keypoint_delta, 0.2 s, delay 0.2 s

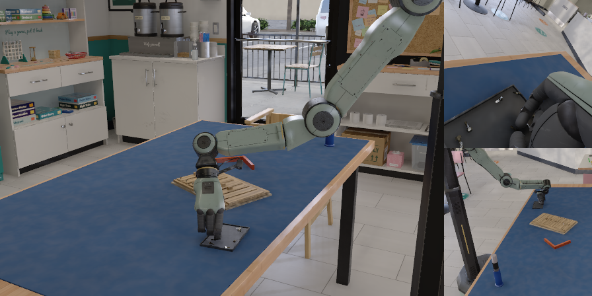R -18 632 1277, 5 100 0, 1 0 -100, 0, tips 22 43 129, 24 70 131, 8 53 89, -13 48 79. Base. Camera 637, 0 28 96, 100 1 0

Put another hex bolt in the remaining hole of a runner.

R490488508515499492511498492t500500500i500500500m500500499r500500500 B500500500
